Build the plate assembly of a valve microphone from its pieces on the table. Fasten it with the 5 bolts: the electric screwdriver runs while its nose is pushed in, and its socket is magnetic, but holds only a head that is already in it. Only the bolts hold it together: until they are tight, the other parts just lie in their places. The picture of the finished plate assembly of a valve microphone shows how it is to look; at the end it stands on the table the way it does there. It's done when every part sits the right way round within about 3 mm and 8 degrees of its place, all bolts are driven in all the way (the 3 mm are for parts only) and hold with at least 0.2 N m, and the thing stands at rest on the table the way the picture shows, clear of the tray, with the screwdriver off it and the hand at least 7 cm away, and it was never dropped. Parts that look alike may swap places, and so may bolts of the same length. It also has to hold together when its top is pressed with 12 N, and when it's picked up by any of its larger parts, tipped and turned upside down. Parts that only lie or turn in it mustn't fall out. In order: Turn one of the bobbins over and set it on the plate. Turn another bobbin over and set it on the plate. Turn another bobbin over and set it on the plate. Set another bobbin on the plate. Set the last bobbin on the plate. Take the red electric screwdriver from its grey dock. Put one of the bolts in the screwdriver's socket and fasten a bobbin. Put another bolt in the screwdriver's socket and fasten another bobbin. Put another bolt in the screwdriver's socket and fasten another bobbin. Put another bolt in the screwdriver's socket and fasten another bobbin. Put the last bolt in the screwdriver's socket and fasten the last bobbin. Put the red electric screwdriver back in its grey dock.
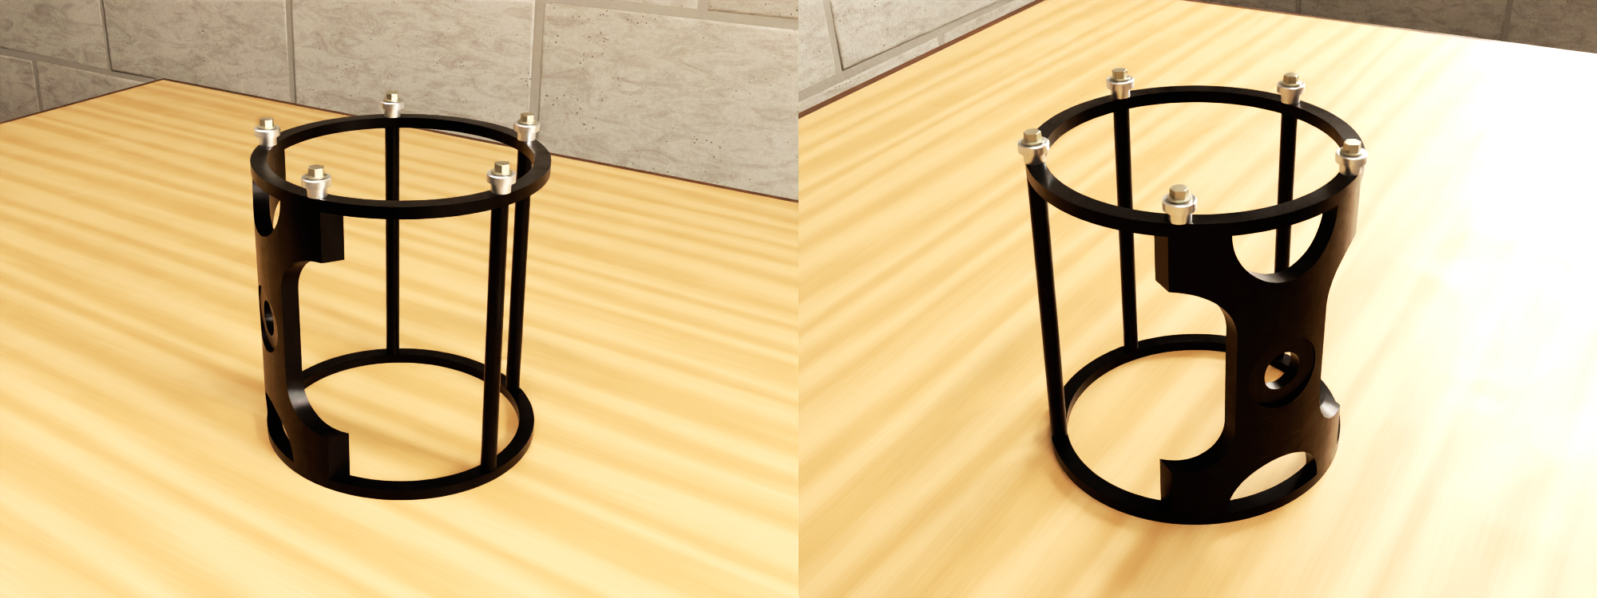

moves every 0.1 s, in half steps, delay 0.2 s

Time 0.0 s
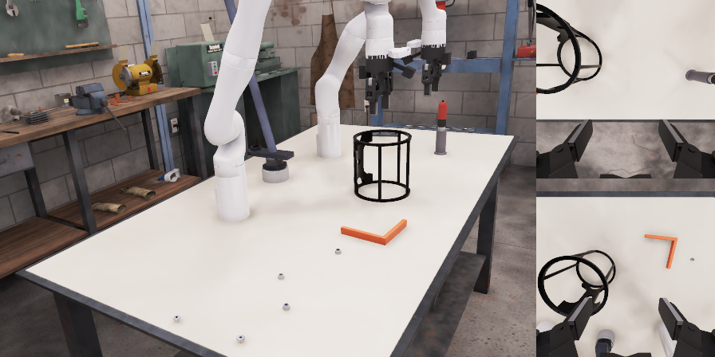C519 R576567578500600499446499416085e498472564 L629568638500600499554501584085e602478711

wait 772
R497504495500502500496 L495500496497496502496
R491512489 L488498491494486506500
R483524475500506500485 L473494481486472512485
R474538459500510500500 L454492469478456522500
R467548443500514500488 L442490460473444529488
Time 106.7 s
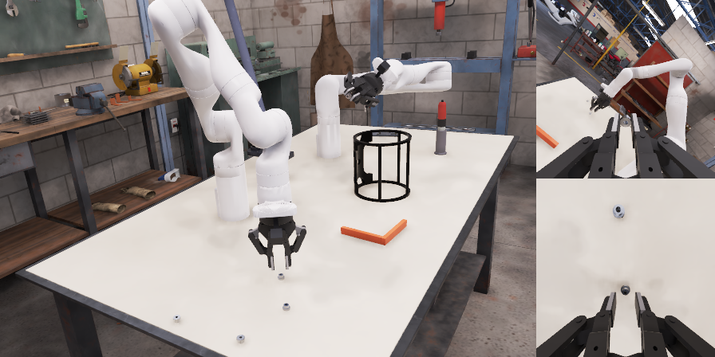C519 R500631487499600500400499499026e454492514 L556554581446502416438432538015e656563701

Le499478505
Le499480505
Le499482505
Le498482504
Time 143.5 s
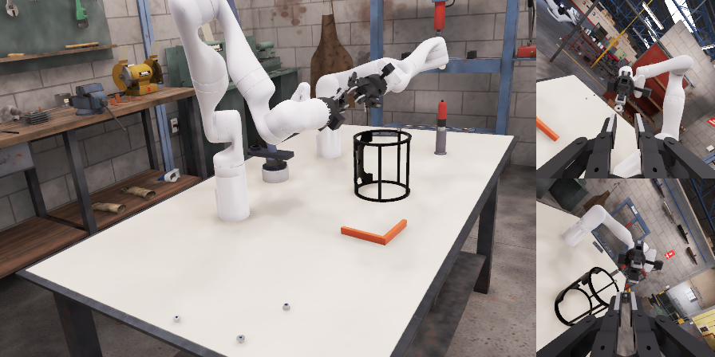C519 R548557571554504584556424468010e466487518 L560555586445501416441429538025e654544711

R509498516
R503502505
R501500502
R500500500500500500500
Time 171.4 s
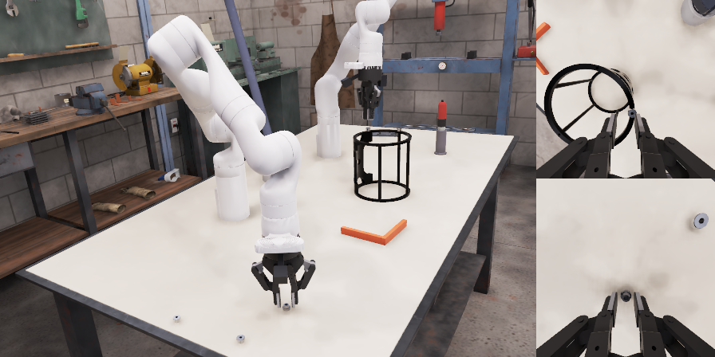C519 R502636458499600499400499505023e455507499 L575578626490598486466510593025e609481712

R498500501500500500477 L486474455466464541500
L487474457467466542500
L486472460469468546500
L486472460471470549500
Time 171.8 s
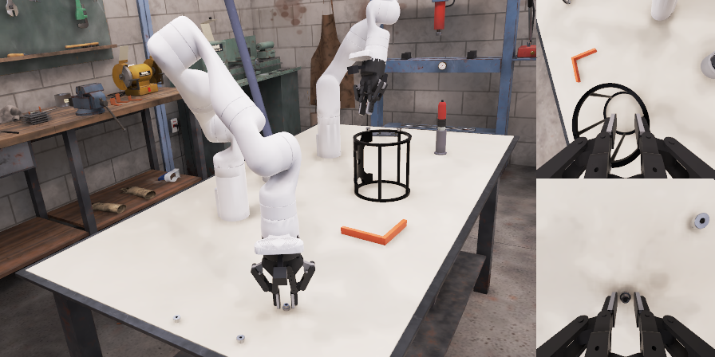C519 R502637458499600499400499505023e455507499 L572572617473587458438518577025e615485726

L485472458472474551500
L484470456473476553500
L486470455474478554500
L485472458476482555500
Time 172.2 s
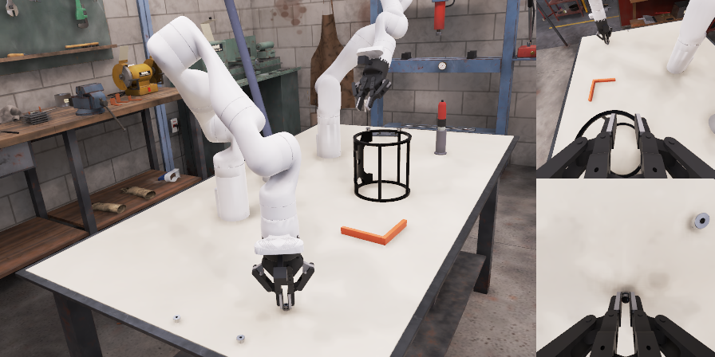C519 R502637458499600499400499505010e455507499 L569566608457563435419506559025e629498733

L483472459477484557500
L482472462477488557500
L484472461477490557500
L481476460481494550500
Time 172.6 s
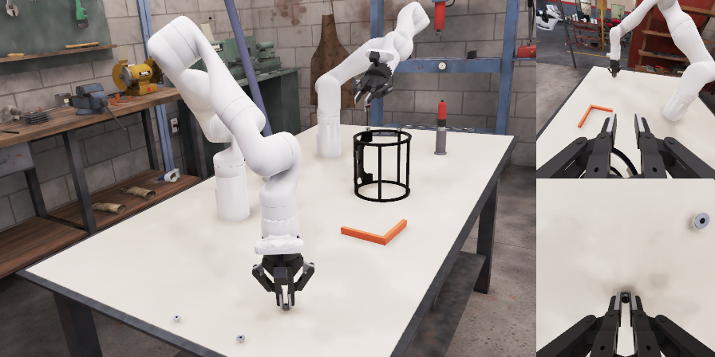C519 R502637458499600499400499505010e455507499 L566560599448531420415481548025e647523729

L478482462486498540500
L479488464492498526500
L478494466495498512500
L482500476
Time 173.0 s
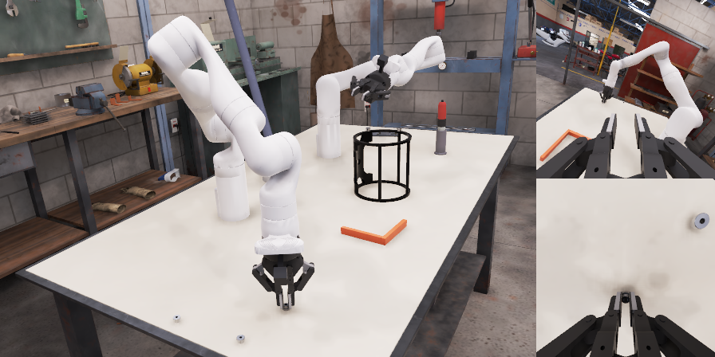C519 R502637458499600499400499505010e455507499 L563555591445503416423459549025e656549717

L488502484
hold
hold
hold
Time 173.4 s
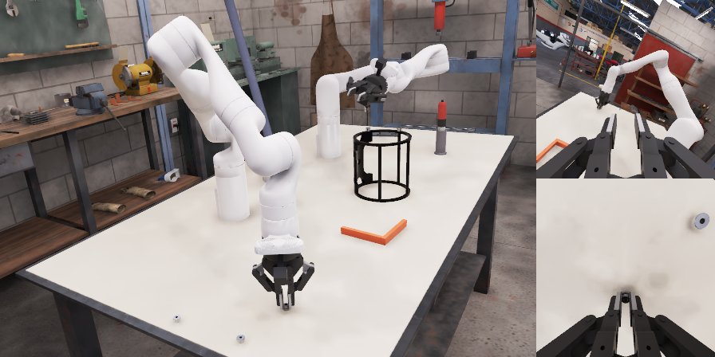C519 R502637458499600499400499505010e455507499 L560555586446501416424458549025e656550710

L500500500
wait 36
R500494500
R501486502
R502472508503506498500
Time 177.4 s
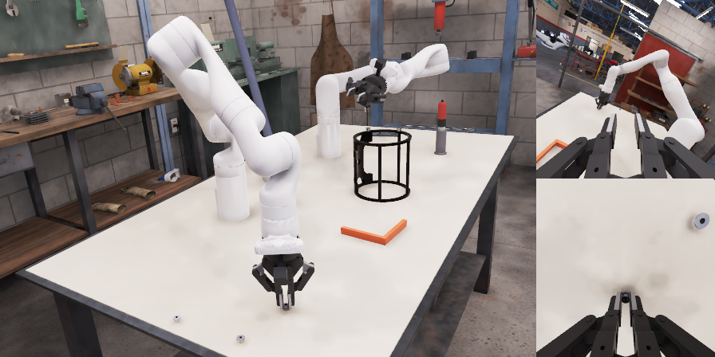C519 R502637458499600499400499505010e455507499 L560555586446501416423458549025e656550710

R507460519507514496500
R514452536515524494500
R523448556523536491500
R531448570527544491500
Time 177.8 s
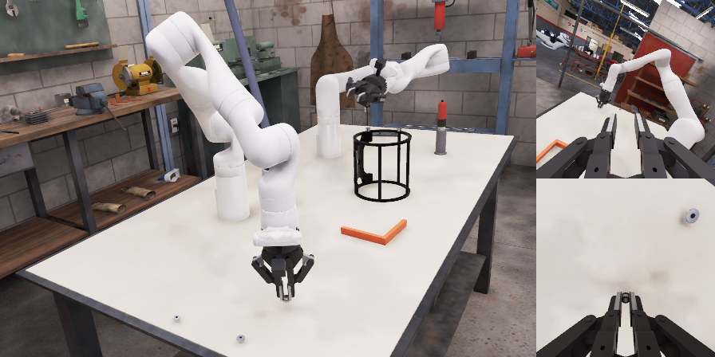C519 R503630461501600502401501512010e453503503 L560555586446501416424458549025e656550710

R536446574531548489500
R534450579534548492500
R533450580535548493500
R536450583537548497500
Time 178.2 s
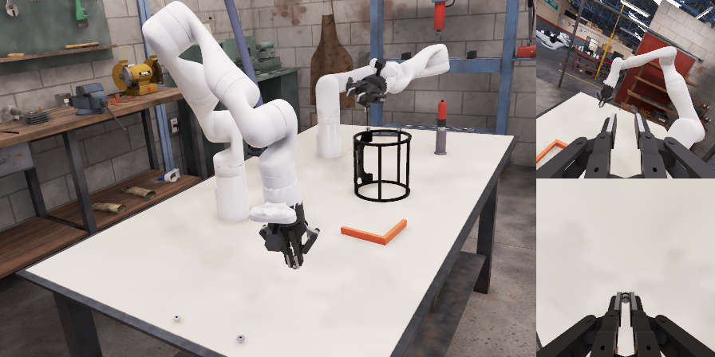C519 R509619475512597520410502544010e450498507 L560555586446501416424458549025e656550710

R534450579538548499500
R534450579542546501500
R535448581543544503500
R535448581542542506500
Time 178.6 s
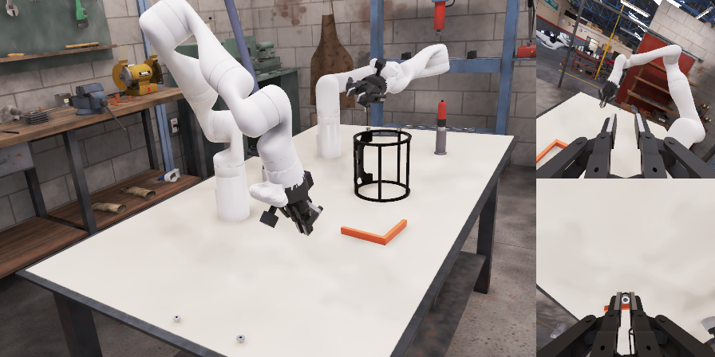C519 R516608492524589539431487571010e449495511 L560555586446501416424458549025e656550710

R534448579543540507500
R531450581547538510500
R530450580548536511500
R531448581549534513500
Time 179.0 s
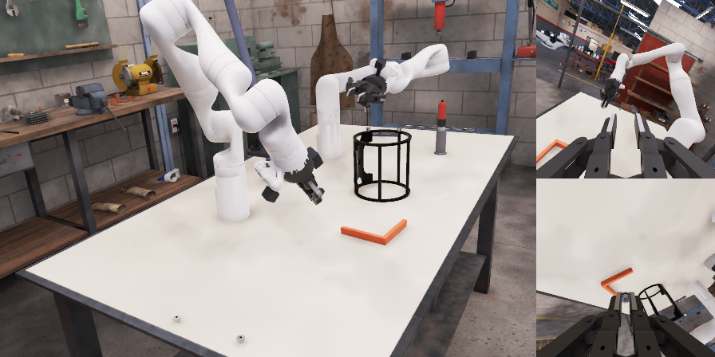C519 R523597509534576555456460581010e450492514 L560555586446501416424458549025e656550710

R533446580547534514500e497496506
R534446579548530516500
R535446577551528517500
R537446576552524518500
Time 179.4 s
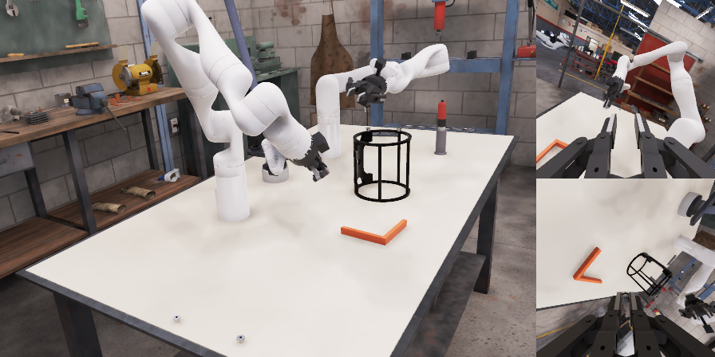C519 R530586527543558569482431570010e450490516 L560555586446501416424458549025e656550710

R536448574551524521500
R535448577552520523500
R535448577554518522500
R533446578554514522500
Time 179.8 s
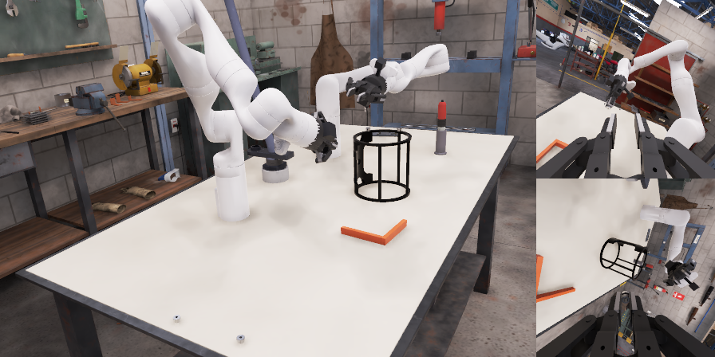C519 R537575544549537579505409540010e453489517 L560555586446501416424458549025e656550710

R531446577553512525500
R531448577551508524500
R530454573547506521500
R527464563537504516500
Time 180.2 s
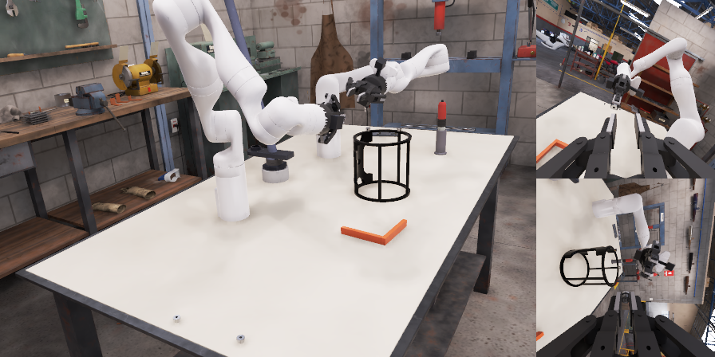C519 R544563561553515584525403501010e458489516 L560555586446501416424458549025e656550710

R523476551525504511500
R517488537515502505500
R511496524
R506500510
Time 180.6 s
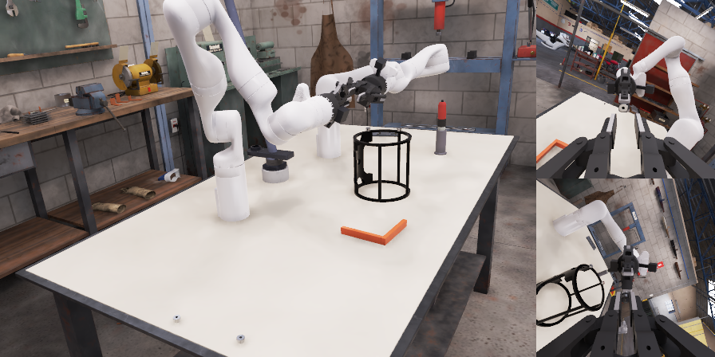C519 R550556574554500584535409478010e463490515 L560555586446501416424458549025e656550710

hold
hold
hold
hold
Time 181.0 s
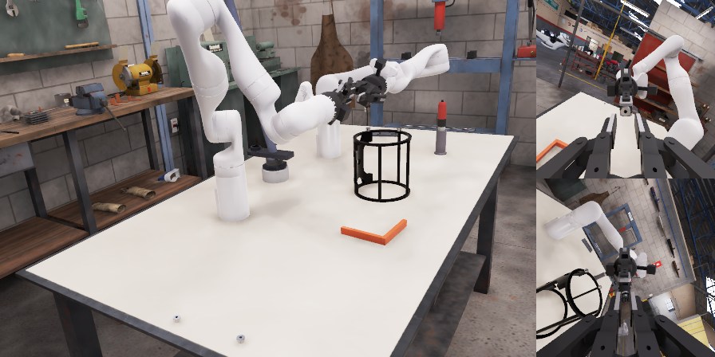C519 R551555576554499584535409476010e464490515 L560555586446501416423458549025e656550710

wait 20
L497500495
L495500487500500500503
L490498483
L489498481
L488498484500500500495
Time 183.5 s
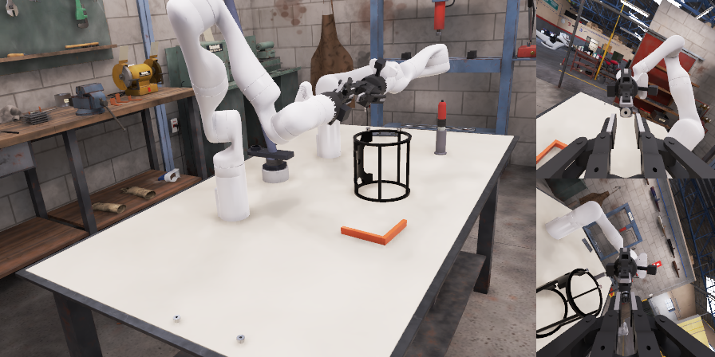C519 R551555576554499584535409476010e464490515 L559555584446501416423458549027e655549708

L496500489
L495500496
L499500498
hold
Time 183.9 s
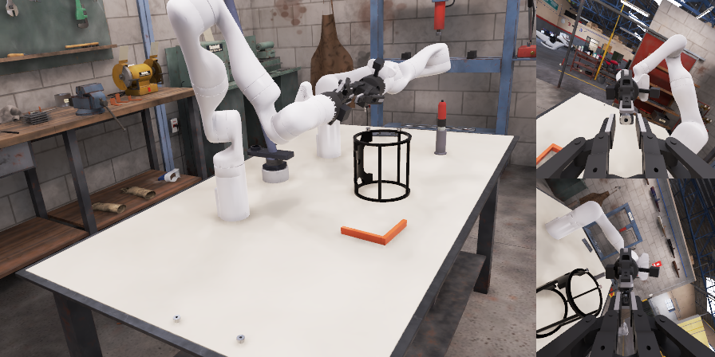C519 R551555576554499584535409476010e464490515 L557555581446501416424458549023e655549704

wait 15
L499500498500500500485
hold
L500500500
hold
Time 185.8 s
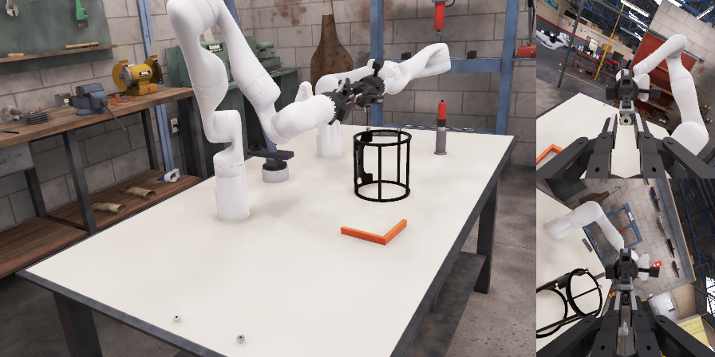C519 R551555576554499584535409476010e464490515 L557555581446501416424458549023e654549704

hold
hold
hold
hold
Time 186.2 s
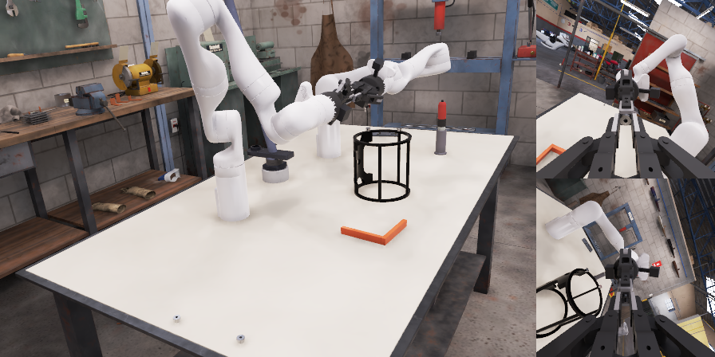C519 R551555576554499584535409476010e464490515 L557554581446501416424458549015e655549704

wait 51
R500500500500500500514
R500500500500500500512
hold
hold
hold
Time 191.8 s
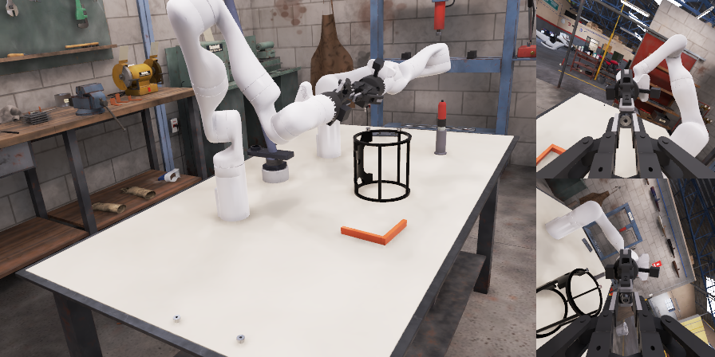C519 R551555576554499584535409476022e464490515 L557555581446501416424458549015e655549704

R496502493 L503498505
R491502484 L510500513
R481504467497500499500 L518504520502500492500
R472510452489498497500 L525510523507502480500
R466520437479498491500 L533516520512504465500
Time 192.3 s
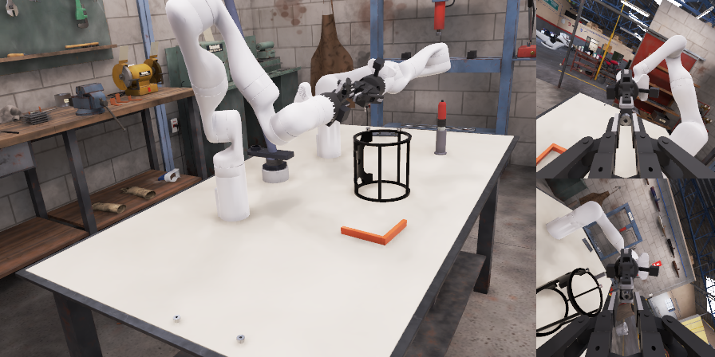C519 R550556574554499584535409477022e462491514 L558555583446501416423458548015e655547708

R462528430469496486500e464500502 L541524518516506456500
R460536424462496483500 L541526515519508450500
R460540424459494482504 L543526514520510447500
R460544424458492483500 L542524513521512449500e426380512
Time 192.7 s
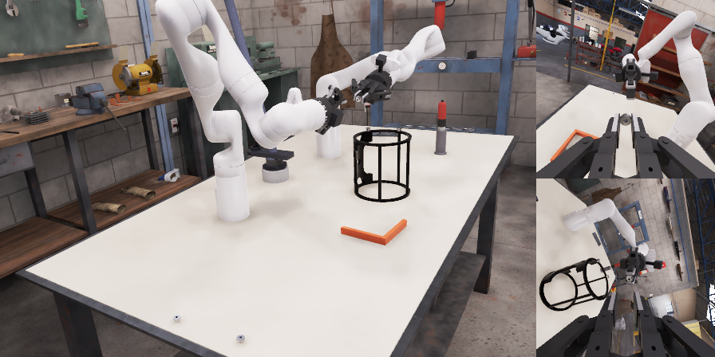C519 R542561560554510584528404494022e454490515 L566559587447523419416476548015e647523719

R462544423456490484500 L543524514522514450500e423392498
R462544423458488483500 L542522513522518450500e419402484
R463544424458486483500 L541522511523522452500e422416469
R461544421456484484500 L541524511524524454500e423428454
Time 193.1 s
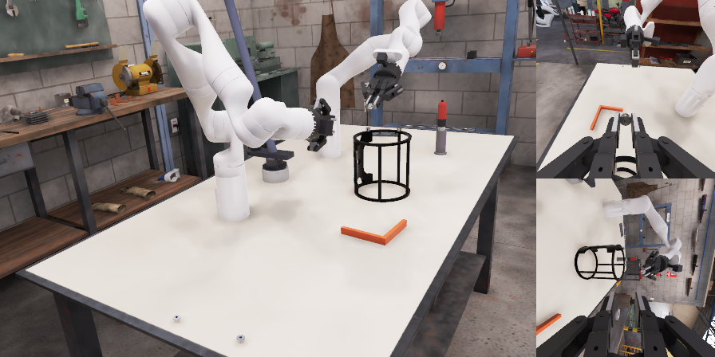C519 R534570543551529581515404525026e450491516 L575564590454554429416500554015e631500719

R456542417454482485500 L542526513526526453500
R454542413454480485503 L545526513529530453500e430452432
R454544416456476484500 L546526512531532454500
R455546418457474486500 L545526513532532456500e442478416
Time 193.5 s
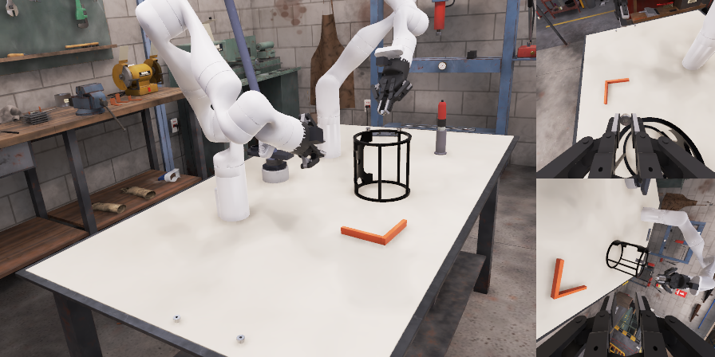C519 R525579525547548574499416555026e446493514 L584569593466579449431516571015e617487709

R457546418456474488496 L543528514533534458500e448488410
R459544417456472488500 L543526514534536462500
R456544412457470490500 L543528514536536466500
R456546412458468492500 L537532511532532472500
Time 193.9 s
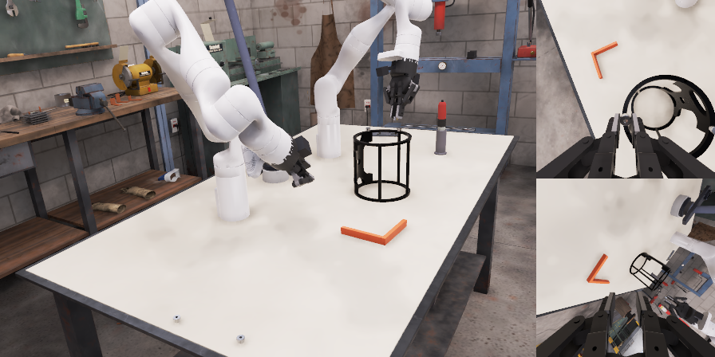C519 R515588507540565564478439576025e443496512 L593574596484595475456515589015e608485692

R459546413459468493500 L525534507526524478500
R461546412460466495500 L515538503517514486500
R459546413463464496500 L504538500508508493500
R460544415464462498500 L500534500
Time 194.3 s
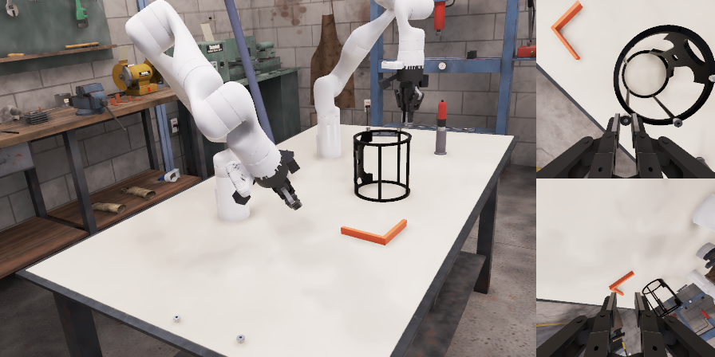C519 R506598488531580551456465583026e442500508 L601580599499600497477502597015e606490678

R457544414463462500500 L499522498
R457542414463460500500 L500512500500500500500
R460542415464460502500
R461544416466460506500
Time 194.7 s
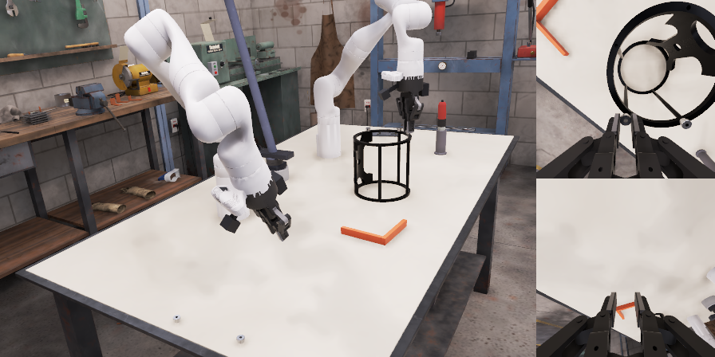C519 R497607469521591535434487574026e442504504 L601586599501600499479501598015e607492676

R460544415469458506500
R457544414470458508500
R454544413471458510500
R461542421474460511500
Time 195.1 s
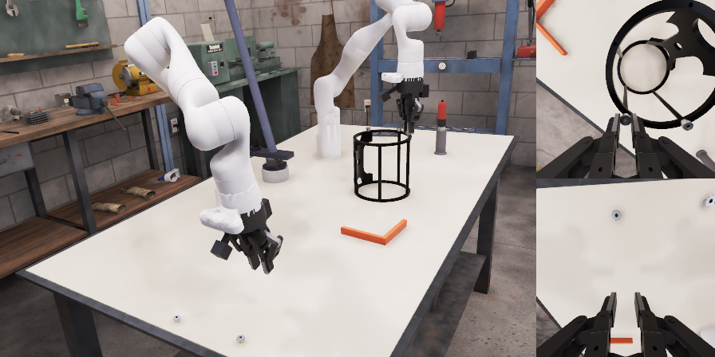C519 R488616450510598518415499552026e442509500 L601586599501600500479500598015e607492677

R466544434478468510500e497524483
R480540454483478507500
R489540474489486504500
R497534490
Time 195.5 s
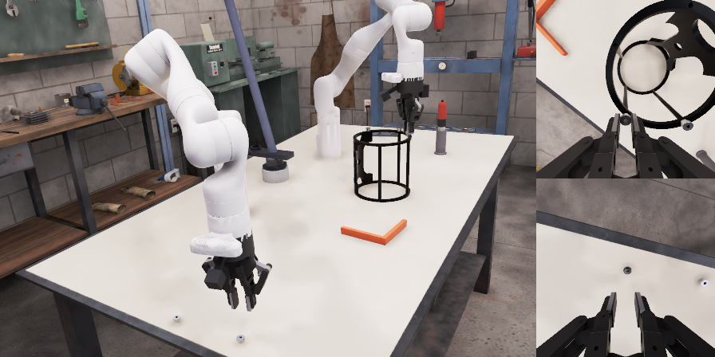C519 R481625435501600503404500528026e442515496 L601586599500600500479500598015e607492677

R499526498
R500512500
hold
hold
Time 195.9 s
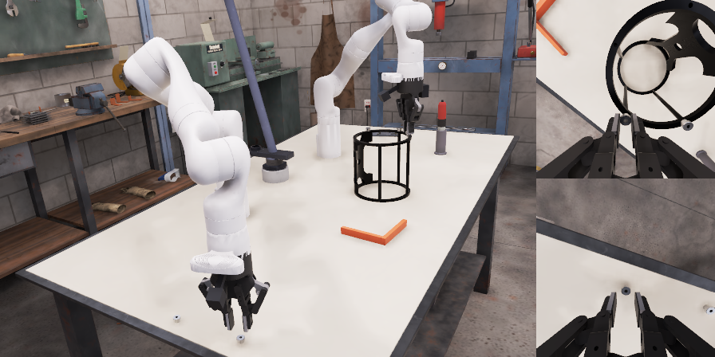C519 R480631433499600500403499524026e442517495 L601586599500600500479500598015e607492676

hold
hold
R500500500
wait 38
L500504500
L500508500
L500510500
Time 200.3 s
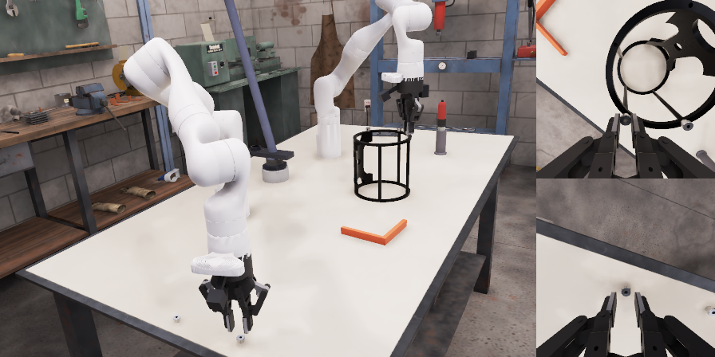C519 R480631433499600500403499524026e442517495 L601586599500600500479500598015e607492676

L500508500
L500506500
L502508499
L502508499
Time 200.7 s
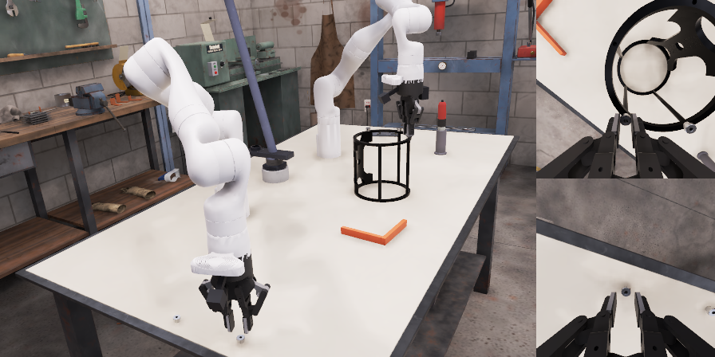C519 R480631433499600500403499524026e442517495 L601588599500600500479500598015e607492676

L500508500
L500508500
hold
hold
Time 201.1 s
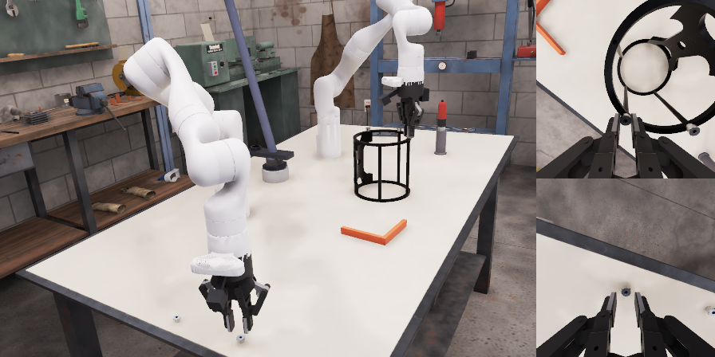C519 R480631433499600500403499524026e442517495 L601589599501600500479501598015e607493676

hold
hold
hold
Le481490495
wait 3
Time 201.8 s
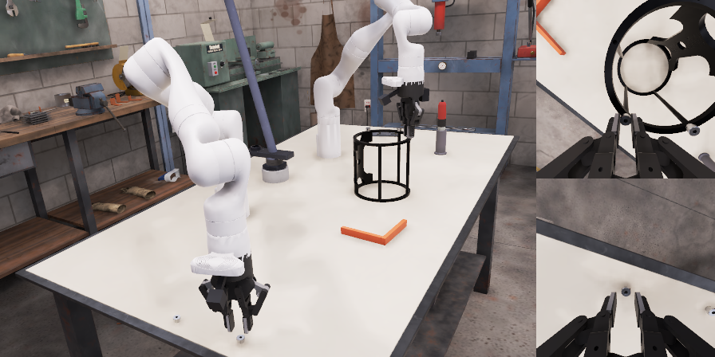C519 R480631433499600500403499524026e442517495 L601589599500600499479501598015e605491676

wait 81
L500508500500500500515
L500508500500500500510
hold
hold
